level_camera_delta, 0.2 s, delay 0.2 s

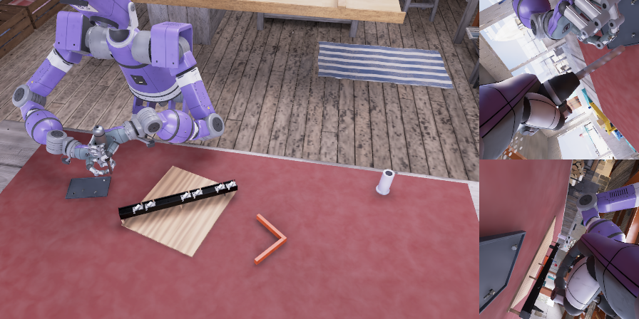R -476 1002 956, 53 26 -81, 84 0 55, 0, tips 18 39 106, 20 51 108, 7 45 64, -11 42 57. L -469 865 881, -38 18 -91, 92 -4 -39, 0, tips 36 -65 102, 20 -36 70, 5 -35 69, -9 -32 65. Base. Camera 1082, 0 70 72, 100 1 0

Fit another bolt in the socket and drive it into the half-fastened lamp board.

R500500500t501503499i500496497m500500500r500500500 L483498510509480498500t498494496i501493485m501492488r499489488
